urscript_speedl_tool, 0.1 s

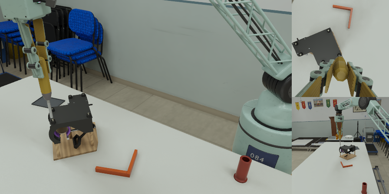R -334 316 734, 3 100 -2, -18 -2 -98, 32. Base. Camera 1461, 1 49 87, 100 -2 0

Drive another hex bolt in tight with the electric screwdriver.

speedl(in_tool([0.006, 0.004, 0.022, 0.00, 0.00, 0.00]), a=5)
rq_move(255)
set_base([0.000, 0.000, 0.00])
